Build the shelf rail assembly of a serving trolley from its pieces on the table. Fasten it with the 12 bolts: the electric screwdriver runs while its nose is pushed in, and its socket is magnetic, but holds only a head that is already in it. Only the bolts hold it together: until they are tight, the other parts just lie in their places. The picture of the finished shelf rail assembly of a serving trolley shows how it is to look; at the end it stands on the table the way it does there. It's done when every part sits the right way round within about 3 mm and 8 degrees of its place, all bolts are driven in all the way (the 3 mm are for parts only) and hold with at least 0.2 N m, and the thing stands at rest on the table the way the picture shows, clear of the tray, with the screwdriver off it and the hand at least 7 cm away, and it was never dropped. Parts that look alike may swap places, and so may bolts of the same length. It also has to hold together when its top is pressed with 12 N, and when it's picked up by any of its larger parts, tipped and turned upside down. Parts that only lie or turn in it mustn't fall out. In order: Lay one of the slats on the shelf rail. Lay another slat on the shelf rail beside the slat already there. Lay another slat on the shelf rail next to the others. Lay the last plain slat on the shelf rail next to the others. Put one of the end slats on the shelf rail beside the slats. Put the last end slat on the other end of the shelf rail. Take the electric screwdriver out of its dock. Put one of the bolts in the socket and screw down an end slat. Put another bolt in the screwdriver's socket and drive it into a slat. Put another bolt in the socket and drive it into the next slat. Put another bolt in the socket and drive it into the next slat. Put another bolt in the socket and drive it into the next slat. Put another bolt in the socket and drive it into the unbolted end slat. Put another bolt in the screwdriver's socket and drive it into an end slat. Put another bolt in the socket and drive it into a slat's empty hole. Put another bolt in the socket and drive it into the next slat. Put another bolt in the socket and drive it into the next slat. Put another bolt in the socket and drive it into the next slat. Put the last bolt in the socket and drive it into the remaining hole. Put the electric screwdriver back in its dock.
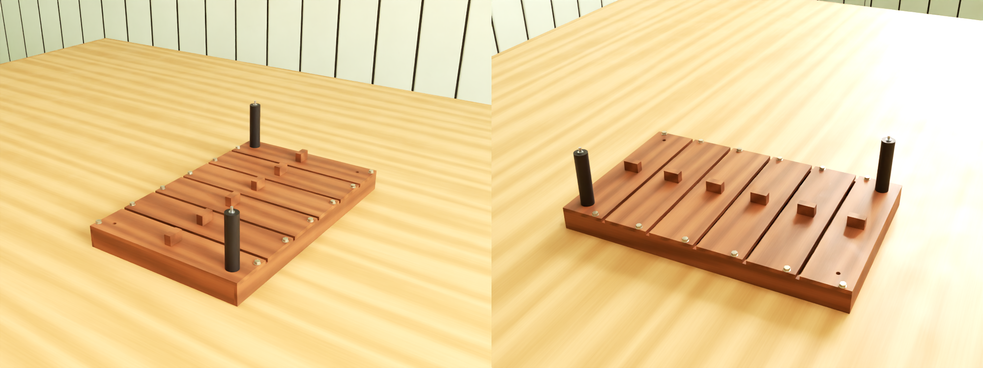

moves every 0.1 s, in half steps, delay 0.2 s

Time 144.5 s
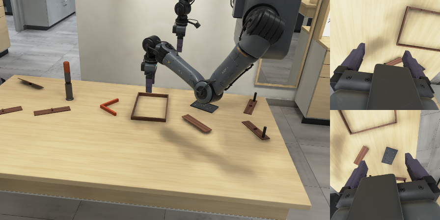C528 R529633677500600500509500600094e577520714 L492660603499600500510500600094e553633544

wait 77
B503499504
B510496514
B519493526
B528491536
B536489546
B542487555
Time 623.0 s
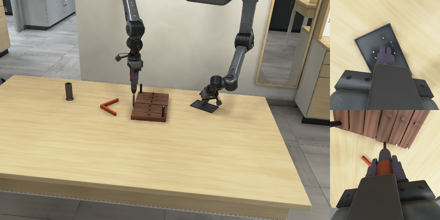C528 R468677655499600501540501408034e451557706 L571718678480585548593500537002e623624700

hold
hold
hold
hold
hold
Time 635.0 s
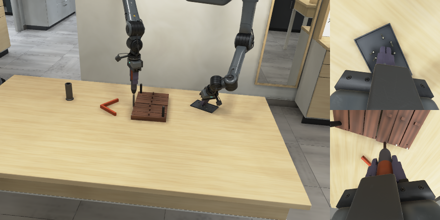C528 R468677655499600501540501408034e451557706 L571718678480585548593500537002e623624700

hold
hold
hold
hold
hold
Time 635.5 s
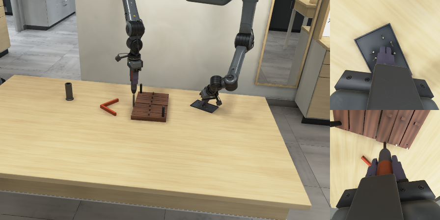C528 R468677655499600501540501408034e451557706 L571718678480585548593500537002e623624700

hold
hold
hold
hold
hold
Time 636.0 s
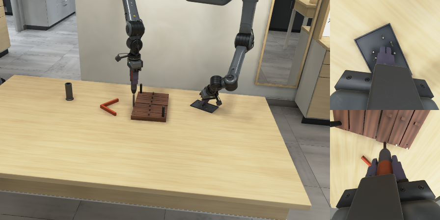C528 R468677655499600501540501408034e451557706 L571718678480585548593500537002e623624700

hold
hold
hold
hold
hold
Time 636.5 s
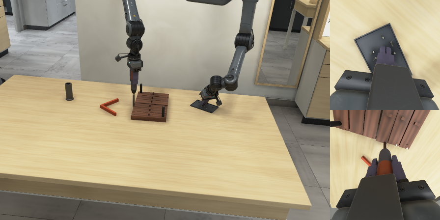C528 R468677655499600501540501408034e451557706 L571718678480585548593500537002e623624700

hold
hold
hold
hold
hold
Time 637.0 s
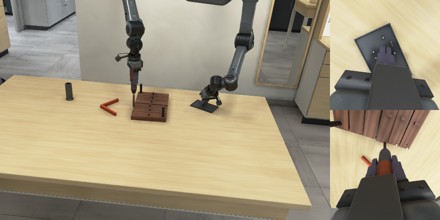C528 R468677655499600501540501408034e451557706 L571718678480585548593500537002e623624700

hold
hold
hold
hold
hold
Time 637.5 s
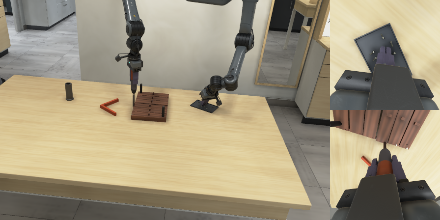C528 R468677655499600501540501408034e451557706 L571718678480585548593500537002e623624700

hold
hold
hold
hold
hold
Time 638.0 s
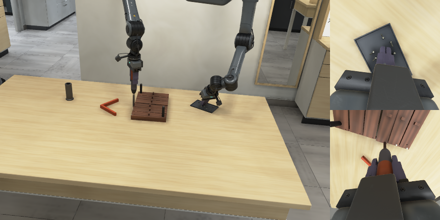C528 R468677655499600501540501408034e451557706 L571718678480585548593500537002e623624700

hold
hold
hold
hold
hold
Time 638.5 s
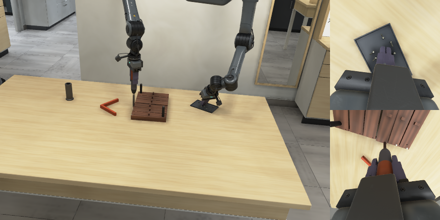C528 R468677655499600501540501408034e451557706 L571718678480585548593500537002e623624700

hold
hold
hold
hold
hold
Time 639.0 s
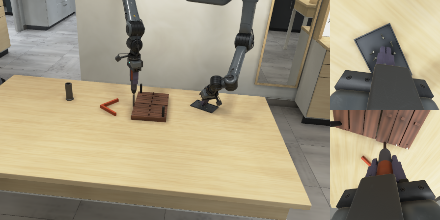C528 R468677654500600501540501408034e451557706 L571718678480585548593500537002e623624700

hold
hold
hold
hold
hold
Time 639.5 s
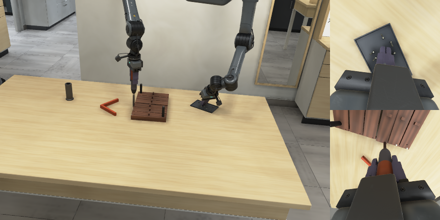C528 R468677654500600501540501408034e451557706 L571718678480585548593500537002e623624700

hold
hold
hold
hold
hold
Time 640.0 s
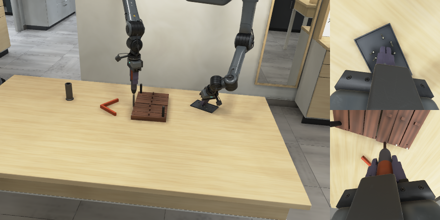C528 R468677655500600501540501408034e451557706 L571718678480585548593500537002e623624700

hold
hold
hold
hold
hold
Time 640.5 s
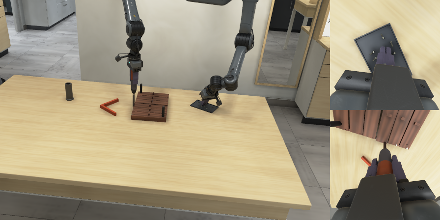C528 R468677654500600501540501408034e451557706 L571718678480585548593500537002e623624700

hold
hold
hold
hold
hold
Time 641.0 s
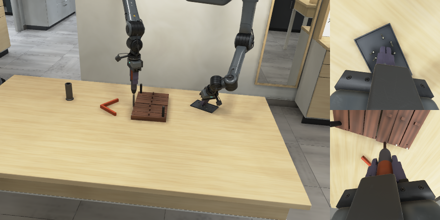C528 R468677655499600501540501408034e451557706 L571718678480585548593500537002e623624700

hold
hold
hold
hold
hold
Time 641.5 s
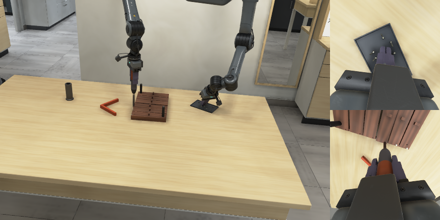C528 R468677655499600501540501408034e451557706 L571718678480585548593500537002e623624700

hold
hold
hold
hold
hold
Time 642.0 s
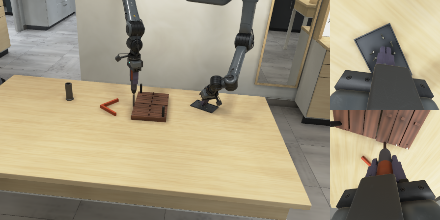C528 R468677655499600501540501408034e451557706 L571718678480585548593500537002e623624700

hold
hold
hold
hold
hold
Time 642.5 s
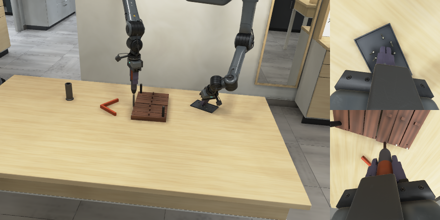C528 R468677655500600501540501408034e451557706 L571718678480585548593500537002e623624700

hold
hold
hold
hold
hold
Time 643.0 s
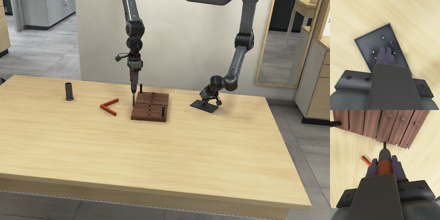C528 R468677654500600501540501408034e451557706 L571718678480585548593500537002e623624700

hold
hold
hold
hold
hold
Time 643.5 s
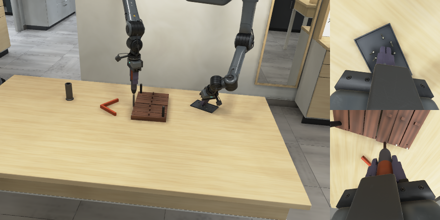C528 R468677654500600501540501408034e451557706 L571718678480585548593500537002e623624700

hold
R504504500
R502502500
R500500500
R500500500
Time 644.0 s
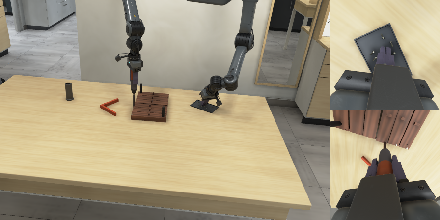C528 R468677654500600501540501408034e451557706 L571718678480585548593500537002e623624700

R500496502
R500492500
R502492500
R502486498
R500486498
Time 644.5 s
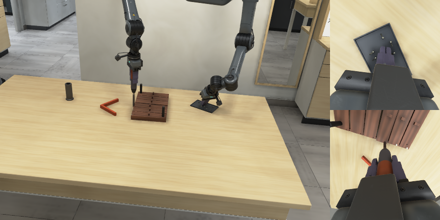C528 R468676655500600500540500408034e450556707 L572718678481585548593500537002e623624700

R500488498
hold
hold
hold
R502498498
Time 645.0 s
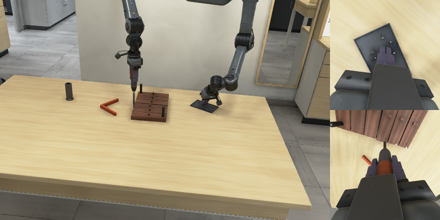C528 R468673655500600500540500408034e449555708 L572718678481585548593500537002e623624700

R504498498
hold
R504498500
hold
R502498500
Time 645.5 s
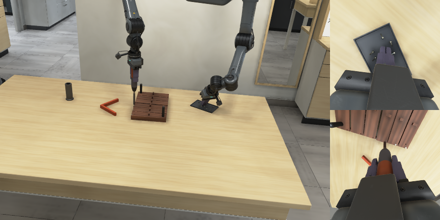C528 R468673655500600500540500408034e450555707 L572718678481585548593500537002e623624700

hold
hold
hold
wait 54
R498502500
R498504500
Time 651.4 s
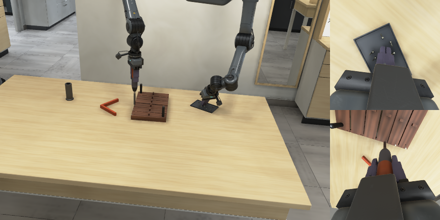C528 R469674655501600500540500408034e450555707 L572718678481585548593500537002e623624700

R500504500
hold
R498500498
R496498498
R498498498
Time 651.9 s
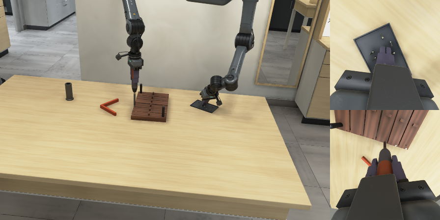C528 R469675655501600500540500408034e450556707 L572718678481585548593500537002e623624700

R500498498
R502498498
R502498498
R502496500
R502496502
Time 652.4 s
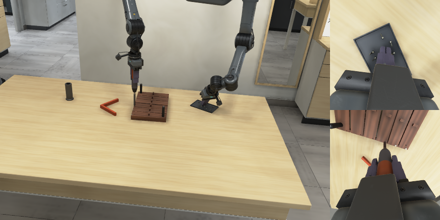C528 R469675654501600501540500408034e450556707 L572718678481585548593500537002e623624700

R500498504
R498498504
R496498502
hold
R498498498
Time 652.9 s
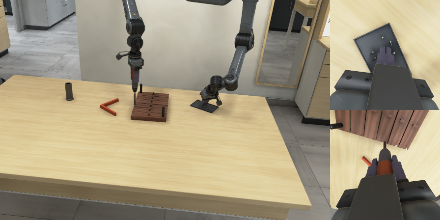C528 R469675655501600500540500408034e450556708 L572718678481585548593500537002e623624700

R498498496
R500498496
R502498498
R504498500
R506498499
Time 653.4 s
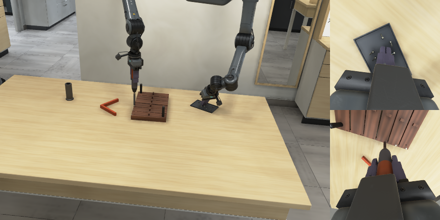C528 R469675655500600500540500408034e450556707 L572718678481585548593500537002e623624700

hold
R502498500
hold
hold
hold
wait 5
